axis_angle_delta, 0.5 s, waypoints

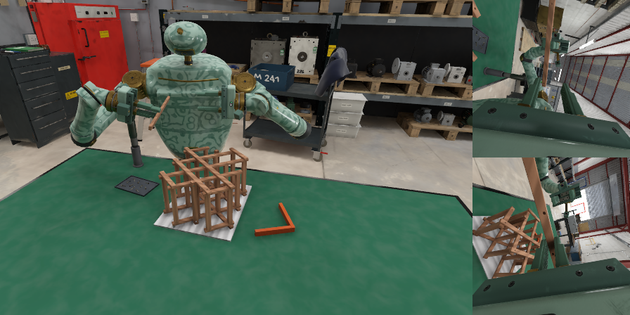R 462 -64 331, 0 97 -26, 11 26 96, 13. L 396 78 353, 0 -100 0, 0 0 100, 40. Base. Camera 1336 189 628, -88 2 -47, 1 100 2

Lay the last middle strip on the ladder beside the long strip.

right position: -2.5 7.0 1.6; rotation: 0.93 -0.37 0.05 14.5; gripper: 0.1
left position: 0.0 -0.8 0.0; rotation: 0.85 0.50 0.15 0.3
